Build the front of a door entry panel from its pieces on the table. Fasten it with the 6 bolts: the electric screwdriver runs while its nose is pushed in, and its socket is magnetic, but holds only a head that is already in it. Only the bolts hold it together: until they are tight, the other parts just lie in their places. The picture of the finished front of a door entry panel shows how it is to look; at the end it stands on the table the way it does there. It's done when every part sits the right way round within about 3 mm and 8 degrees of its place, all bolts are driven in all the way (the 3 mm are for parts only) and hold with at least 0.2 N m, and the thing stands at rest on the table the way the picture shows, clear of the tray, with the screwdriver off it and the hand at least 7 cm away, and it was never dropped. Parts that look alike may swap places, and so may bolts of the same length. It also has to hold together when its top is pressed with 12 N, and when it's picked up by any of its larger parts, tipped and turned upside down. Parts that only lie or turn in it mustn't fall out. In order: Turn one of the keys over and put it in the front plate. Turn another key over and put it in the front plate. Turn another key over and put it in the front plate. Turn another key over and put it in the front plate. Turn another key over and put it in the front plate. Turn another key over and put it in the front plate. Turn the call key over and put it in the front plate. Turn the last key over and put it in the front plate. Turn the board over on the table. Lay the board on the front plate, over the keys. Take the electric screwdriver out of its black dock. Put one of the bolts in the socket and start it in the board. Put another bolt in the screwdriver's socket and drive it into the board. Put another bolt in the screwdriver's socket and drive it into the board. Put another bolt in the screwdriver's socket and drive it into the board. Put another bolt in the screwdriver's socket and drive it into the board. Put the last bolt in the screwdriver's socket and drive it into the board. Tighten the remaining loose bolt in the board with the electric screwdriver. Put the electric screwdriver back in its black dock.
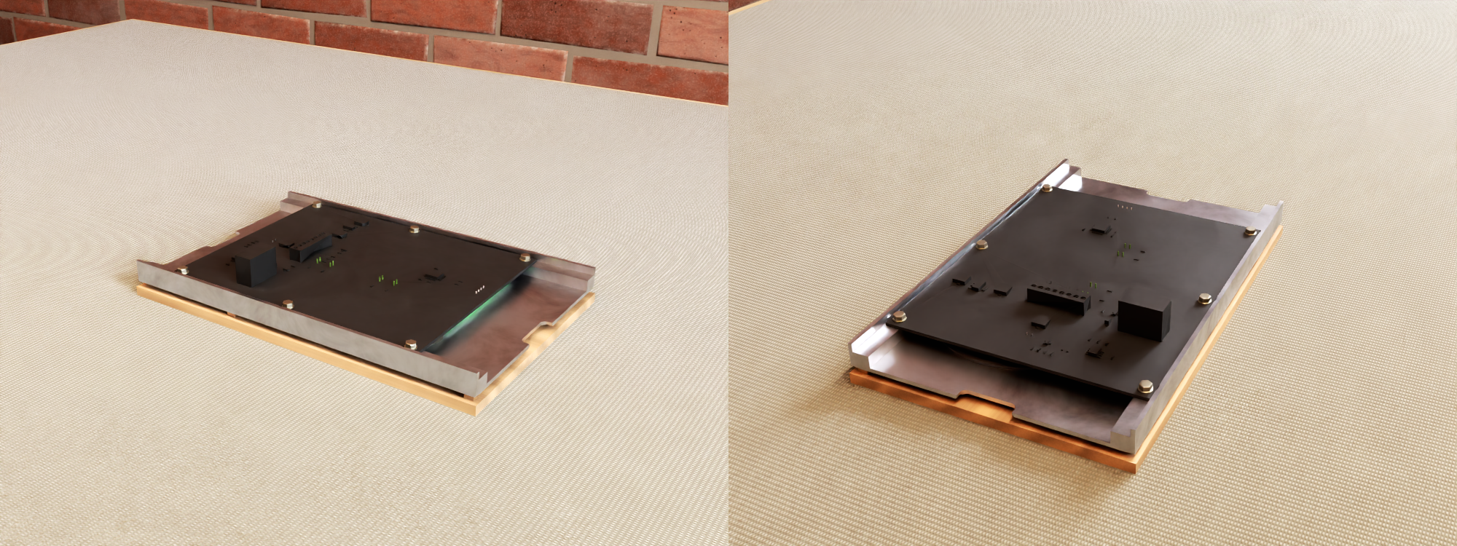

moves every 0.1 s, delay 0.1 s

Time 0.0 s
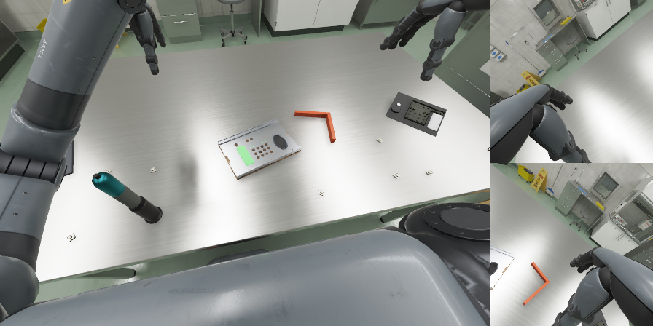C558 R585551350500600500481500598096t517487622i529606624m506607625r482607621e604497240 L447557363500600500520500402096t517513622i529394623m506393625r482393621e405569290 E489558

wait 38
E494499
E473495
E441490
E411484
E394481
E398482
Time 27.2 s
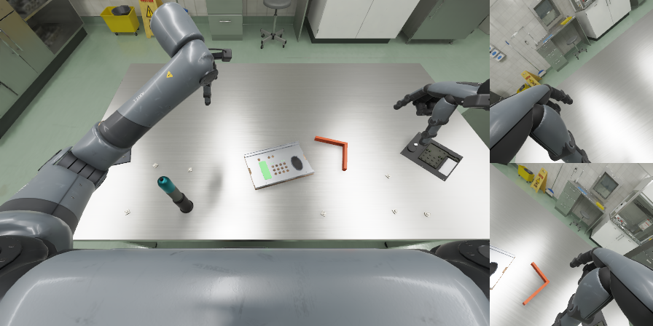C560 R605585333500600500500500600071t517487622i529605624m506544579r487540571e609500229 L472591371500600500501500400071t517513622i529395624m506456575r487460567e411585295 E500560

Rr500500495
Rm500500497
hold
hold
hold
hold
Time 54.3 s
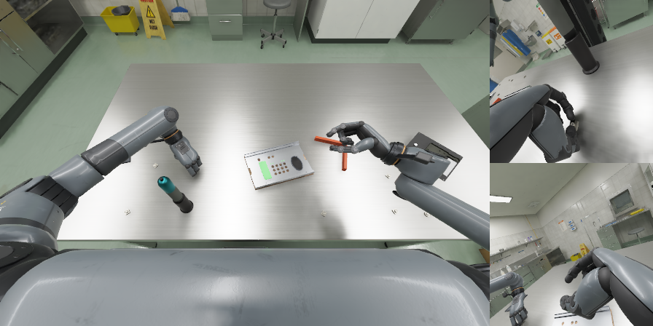C560 R565607333406534499490476597011t517527623i525566625m506544575r487540567e626568230 L446660338501600499426501568000t517464607i525443609m506456575r487460567e398589279 E500560

Lt501500500i500502499
Lt501498498i500504497m500500499r500500498
Lt501497498m500500497r500500497
Lt501495498i500504498r500500497
Li500505497m500500497r500500497
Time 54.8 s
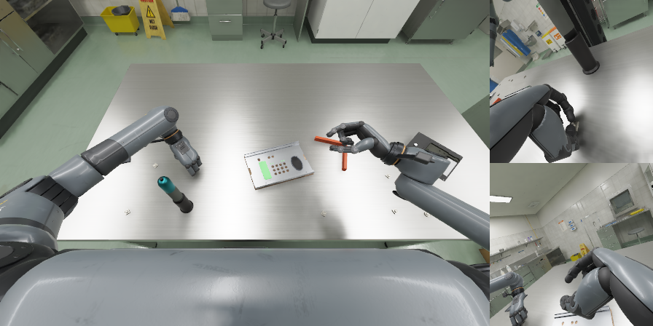C560 R565607333406534499490476597011t517527623i525566625m506544575r487540567e626568230 L446660338501600499426501568000t517464607i525444609m506456573r487460565e398589279 E500560

Lt501494498m500500497r500500497
Li500506497m500500497r500500497
Lm500500497r500500497
Lm500500497r500500497
Lm500500497
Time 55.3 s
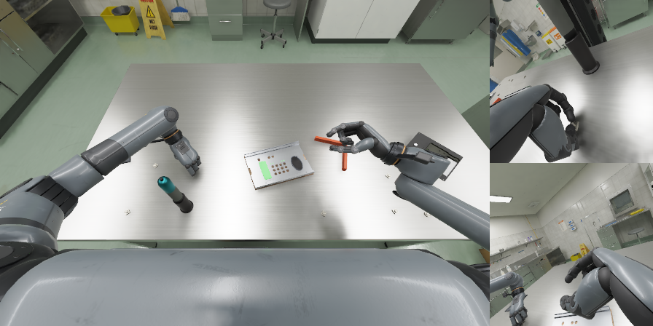C560 R565607333406534499490476597011t517527623i525566625m506544575r487540567e626568230 L446660338501600499426501568000t517464608i525444609m506456568r487459560e398589279 E500560

Lm500500497r500499498
Lm500500497
Lm500499498r500499499
Lr500499499
Lr500499499
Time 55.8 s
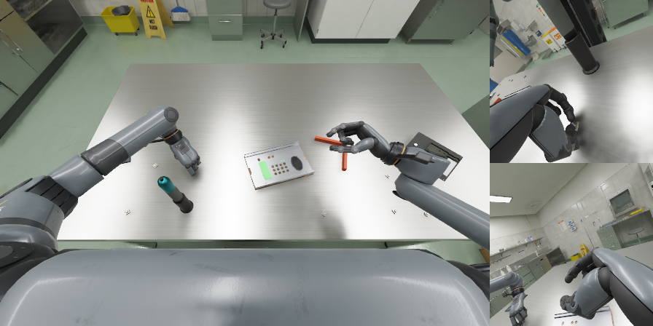C560 R565607333406534499490476597011t517527623i525566625m506544575r487540567e626568230 L446660338501600499426501568000t517464608i525444609m506455564r486457557e398589279 E500560

hold
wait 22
R499499500 L500499500
R497498500 L500496500
R496498500501500500500 L500491500
R495499500503500499500 L503485500
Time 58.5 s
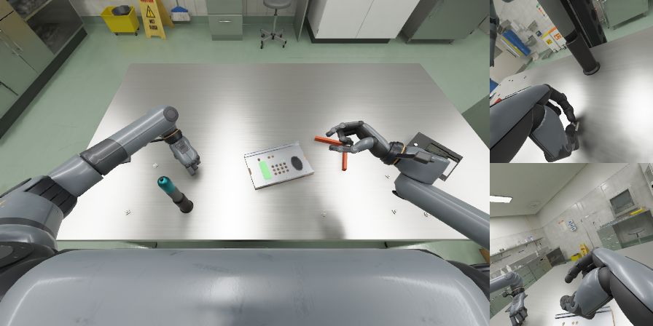C560 R564607333406534499490476596011t517527623i525566625m506544575r487540567e626568230 L446658338501600499426501568000t517464608i525444610m506455564r486457557e398588279 E500560

R494499500504500499500 L506483501499499501500
R494499501504500499500 L510485501496498501500
R494500501504500499500 L513488502493495502500
R493502500505500499500 L514490503490492504500
R492502500506500499500 L512491503488490504500
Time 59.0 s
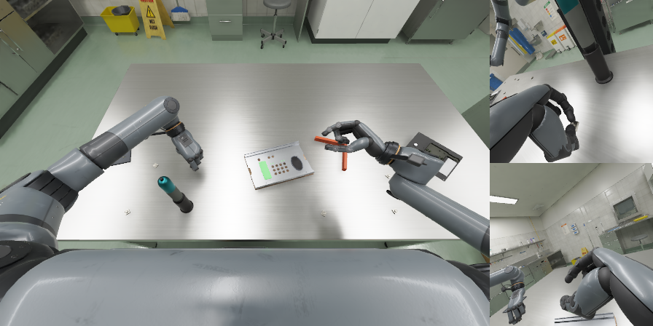C560 R560607334407536502490468594011t517527623i525566625m506544575r487540567e624571229 L451651338497599490422504562000t517464608i525444610m506455564r486457557e400587283 E500560

R491502501506500499500 L513492503487490504500
R490502501506500499500 L512493503487489504500
R489503501506500499500 L513494503487489504500
R489503500507500499500 L513495503487489504500
R489503500507500499500 L512495503487489504500
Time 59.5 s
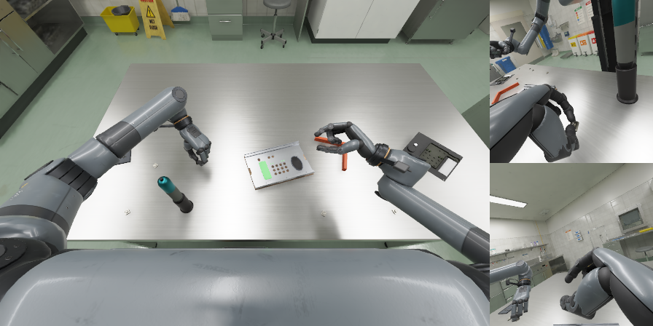C560 R554608334407537507489456589011t517527623i525566625m506544575r487540567e622578229 L459647339495592462409512541000t517464608i525444610m506455564r486457557e408587290 E500560

R488503500507500499500 L512495504487489504500
R488503500507500499500 L512496504487489504500
R488503501507500499500 L512497503487489503500
R488503501507500499500 L512497503487489503500
R488503500508500499500 L512496503488489503500
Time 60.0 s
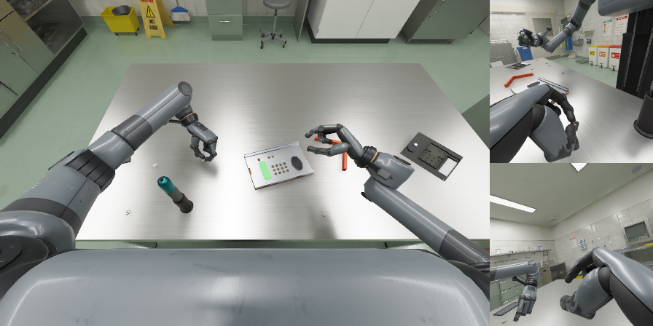C560 R548610335408538512488445582011t517527623i525566625m506544575r487540567e618586229 L466644340499580440402513518000t517464608i525444610m506455564r486457557e416587295 E500560

R488503500508500499500 L511496502488489503500
R487503500507501499500 L511496501487489503500
R487503500507501498500 L511496502487489503500
R488504499507500498500 L511496502487489503500
R488504499507500499500 L511496502488489502500
